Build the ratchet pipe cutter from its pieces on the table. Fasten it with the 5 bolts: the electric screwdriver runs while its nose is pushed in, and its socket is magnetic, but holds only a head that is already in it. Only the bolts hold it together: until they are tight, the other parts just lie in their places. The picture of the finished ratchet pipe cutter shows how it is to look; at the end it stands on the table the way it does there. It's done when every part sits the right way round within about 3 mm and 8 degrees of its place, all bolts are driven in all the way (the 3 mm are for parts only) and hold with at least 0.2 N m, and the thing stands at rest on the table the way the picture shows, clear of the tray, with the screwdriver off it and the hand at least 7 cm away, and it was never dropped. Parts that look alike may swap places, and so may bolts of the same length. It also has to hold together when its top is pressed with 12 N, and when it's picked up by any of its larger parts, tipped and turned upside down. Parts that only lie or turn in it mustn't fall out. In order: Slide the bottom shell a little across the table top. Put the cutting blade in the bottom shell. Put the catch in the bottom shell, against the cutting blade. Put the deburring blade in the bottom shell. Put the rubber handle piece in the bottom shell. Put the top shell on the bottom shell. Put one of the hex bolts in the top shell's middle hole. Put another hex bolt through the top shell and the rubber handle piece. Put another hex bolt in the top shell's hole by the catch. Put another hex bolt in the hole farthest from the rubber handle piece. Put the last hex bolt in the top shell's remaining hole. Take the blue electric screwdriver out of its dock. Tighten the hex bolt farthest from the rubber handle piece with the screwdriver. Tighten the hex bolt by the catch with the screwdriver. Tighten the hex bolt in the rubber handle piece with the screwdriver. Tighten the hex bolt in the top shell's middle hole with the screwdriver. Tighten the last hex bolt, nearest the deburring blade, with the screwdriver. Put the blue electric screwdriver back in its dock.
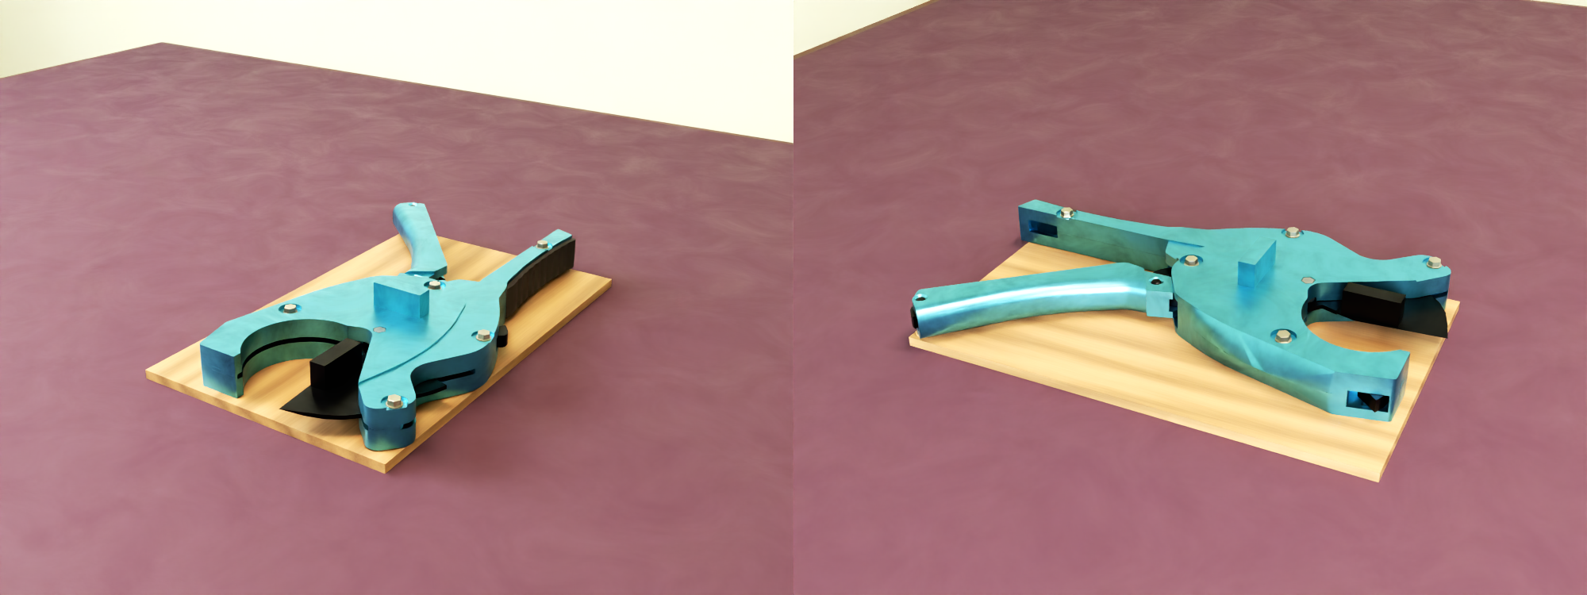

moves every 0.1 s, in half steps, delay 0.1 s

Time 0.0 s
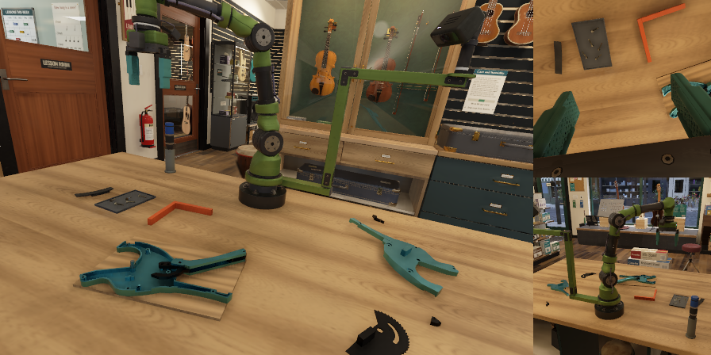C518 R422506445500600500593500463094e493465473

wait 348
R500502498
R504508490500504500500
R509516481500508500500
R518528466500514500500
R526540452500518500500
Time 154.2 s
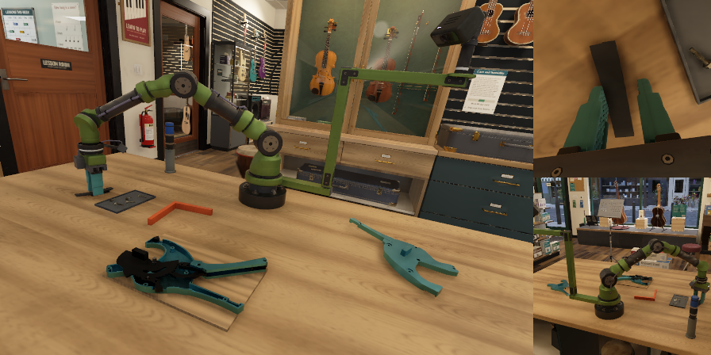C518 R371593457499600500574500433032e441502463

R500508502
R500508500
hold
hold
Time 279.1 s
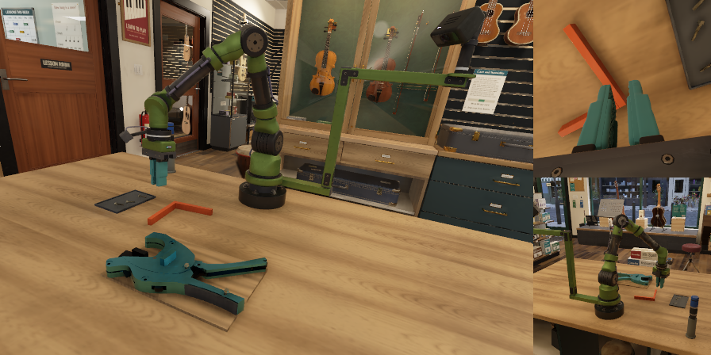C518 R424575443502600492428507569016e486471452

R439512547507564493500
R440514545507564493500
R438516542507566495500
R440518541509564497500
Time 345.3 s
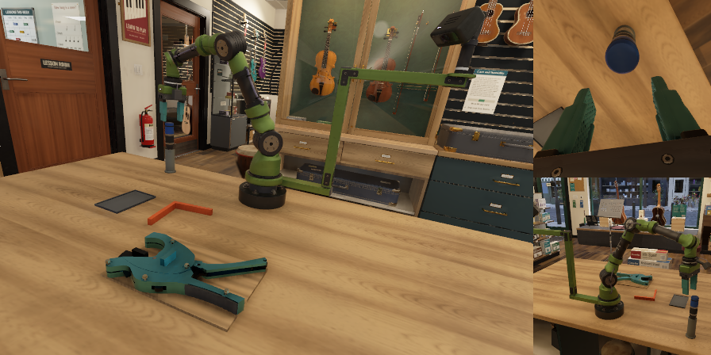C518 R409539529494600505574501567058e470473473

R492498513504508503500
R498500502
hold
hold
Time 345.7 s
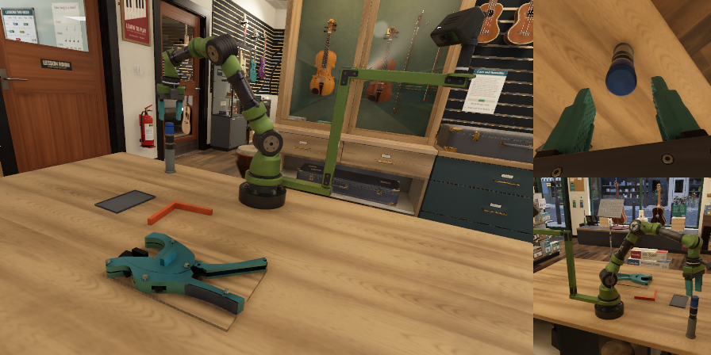C518 R406539532493599509579500562058e466475472

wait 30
R500502502
R500508502
R498516502
R498530502e483512491
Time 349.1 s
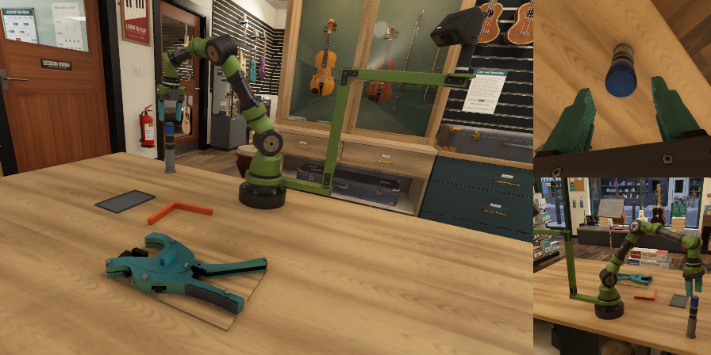C518 R406541533493599509579500562058e465476472

R497542504
R495554505e473520489
R495560505
R495558505e471524491
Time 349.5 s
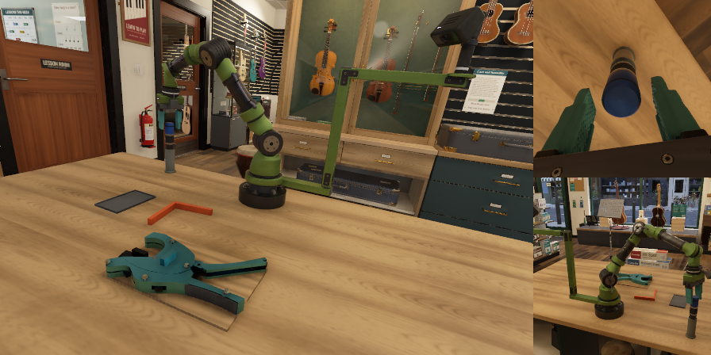C518 R405550533493599509579500562058e461479470

R497552504e471526489
R497540504
R497526504
R500516502
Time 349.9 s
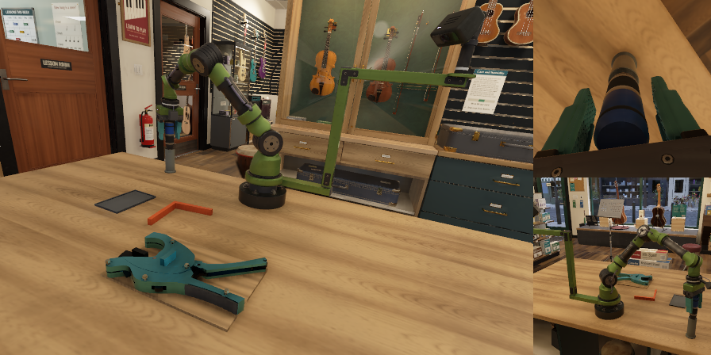C518 R404560534493599509579500562058e455484469

R500508500
hold
hold
R500500500500500500460
R500500500500500500460
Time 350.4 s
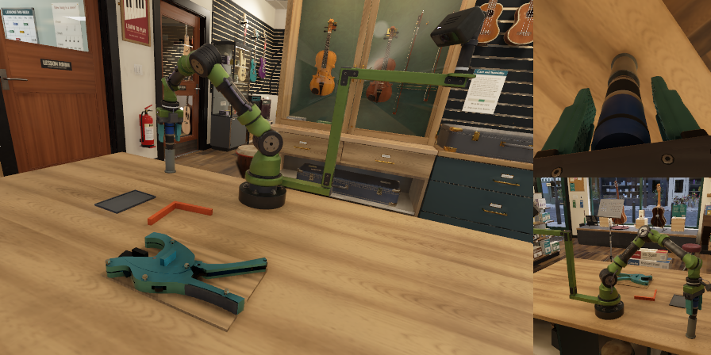C518 R404561534493599509579500562058e454484469

R500500500500500500460
R500500500500500500460
R500500500500500500460
hold
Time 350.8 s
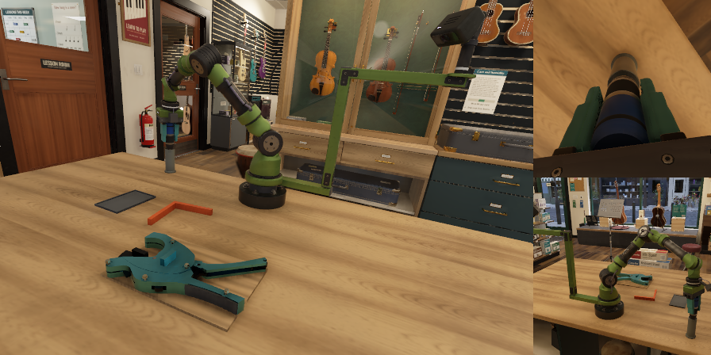C518 R404561534493599509579500562037e454484469

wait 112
R500498500
R500494500
R500486500
R500474500
R500458502
R500444502
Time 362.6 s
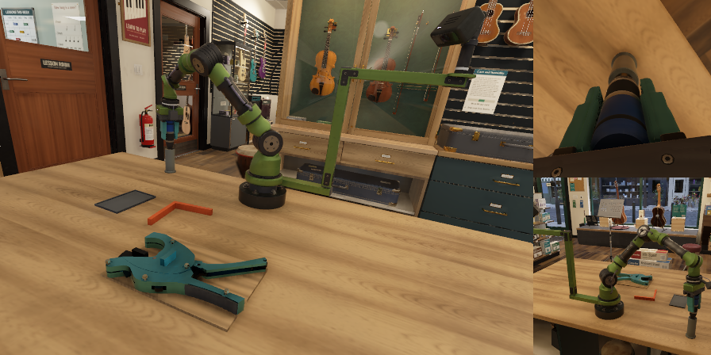C518 R404558534493599509579500562037e455483469

R500436500
R500432500
R500430498
R501432494500498500500
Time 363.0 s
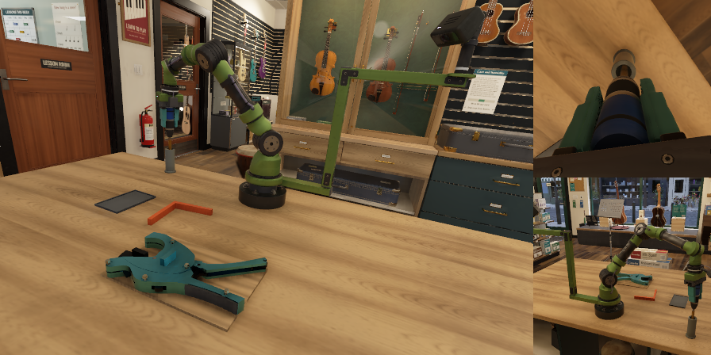C518 R404544535493599509579500562037e459480469

R507440481500494500500
R514452464500490500500
R519466444500484498500
R529480426498480498500
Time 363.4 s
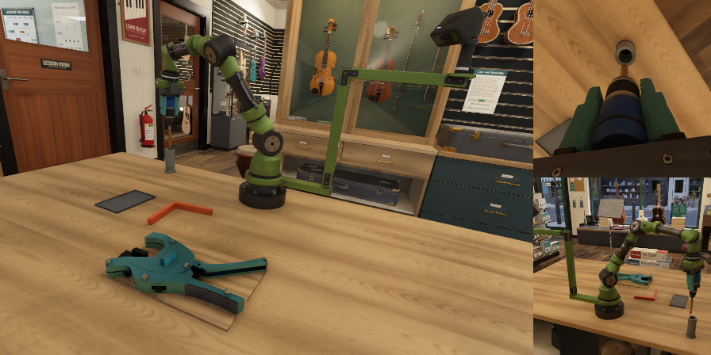C518 R406533529492599509575500566037e465476468

R535490415498478498500
R535494411498476498500
R533496414498476498500
R527498425498480498500e574476517
